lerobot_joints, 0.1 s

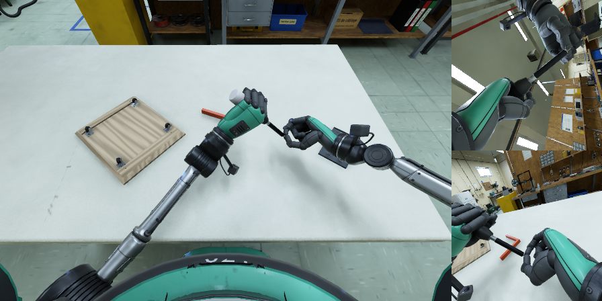R joints -1 66 -24 115 99 -13 17, 441 -161 125, 8 83 -55, 100 -5 8, 0, tips 17 40 106, 19 53 108, 7 44 65, -10 42 58, -21 41 53. L joints 7 9 -35 102 -20 19 -32, 500 -76 231, 97 -23 8, 23 78 -58, 0, tips 35 -64 102, 20 -37 68, 5 -36 68, -9 -32 64, -22 -31 61. Torso joints 281. Base. Head 0 52. Camera 111 0 563, 54 0 -84, 0 -100 0
{"right_j1.pos": -1.3, "right_j2.pos": 65.8, "right_j3.pos": -23.7, "right_j4.pos": 115.4, "right_j5.pos": 99.3, "right_j6.pos": -12.6, "right_j7.pos": 16.8, "right_grip.pos": 0, "right_thumb_x.pos": 17.5, "right_thumb_y.pos": 40.3, "right_thumb_z.pos": 105.7, "right_index_x.pos": 19.1, "right_index_y.pos": 53.1, "right_index_z.pos": 107.7, "right_middle_x.pos": 6.9, "right_middle_y.pos": 43.8, "right_middle_z.pos": 65.3, "right_ring_x.pos": -9.7, "right_ring_y.pos": 41.8, "right_ring_z.pos": 58.3, "right_little_x.pos": -21.1, "right_little_y.pos": 40.7, "right_little_z.pos": 53.0, "left_j1.pos": 6.7, "left_j2.pos": 8.6, "left_j3.pos": -34.7, "left_j4.pos": 101.6, "left_j5.pos": -20.2, "left_j6.pos": 19.0, "left_j7.pos": -32.3, "left_grip.pos": 0, "left_thumb_x.pos": 34.7, "left_thumb_y.pos": -63.7, "left_thumb_z.pos": 102.5, "left_index_x.pos": 20.0, "left_index_y.pos": -37.5, "left_index_z.pos": 68.0, "left_middle_x.pos": 5.2, "left_middle_y.pos": -35.9, "left_middle_z.pos": 67.9, "left_ring_x.pos": -9.3, "left_ring_y.pos": -32.3, "left_ring_z.pos": 63.7, "left_little_x.pos": -21.8, "left_little_y.pos": -30.8, "left_little_z.pos": 61.1, "t1.pos": 281.3, "forward.pos": 0.0, "left.pos": 0.0, "turn_left.pos": 0.0, "pan.pos": 0.1, "tilt.pos": 52.0}

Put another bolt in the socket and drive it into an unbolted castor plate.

{"right_j1.pos": -1.3, "right_j2.pos": 65.8, "right_j3.pos": -23.7, "right_j4.pos": 115.5, "right_j5.pos": 99.3, "right_j6.pos": -12.6, "right_j7.pos": 16.8, "right_grip.pos": 0, "right_thumb_x.pos": 17.7, "right_thumb_y.pos": 42.3, "right_thumb_z.pos": 104.6, "right_index_x.pos": 19.4, "right_index_y.pos": 51.0, "right_index_z.pos": 106.6, "right_middle_x.pos": 6.9, "right_middle_y.pos": 43.7, "right_middle_z.pos": 66.7, "right_ring_x.pos": -9.8, "right_ring_y.pos": 41.5, "right_ring_z.pos": 59.1, "right_little_x.pos": -20.8, "right_little_y.pos": 40.6, "right_little_z.pos": 53.3, "left_j1.pos": 6.7, "left_j2.pos": 8.7, "left_j3.pos": -34.8, "left_j4.pos": 101.9, "left_j5.pos": -20.1, "left_j6.pos": 18.5, "left_j7.pos": -32.2, "left_grip.pos": 0, "left_thumb_x.pos": 34.5, "left_thumb_y.pos": -65.6, "left_thumb_z.pos": 102.3, "left_index_x.pos": 20.9, "left_index_y.pos": -46.4, "left_index_z.pos": 56.8, "left_middle_x.pos": 4.7, "left_middle_y.pos": -44.8, "left_middle_z.pos": 59.9, "left_ring_x.pos": -10.8, "left_ring_y.pos": -41.2, "left_ring_z.pos": 54.5, "left_little_x.pos": -21.5, "left_little_y.pos": -38.9, "left_little_z.pos": 49.0, "t1.pos": 281.4, "forward.pos": 0.0, "left.pos": -0.2, "turn_left.pos": 0.0, "pan.pos": 0.2, "tilt.pos": 52.0}
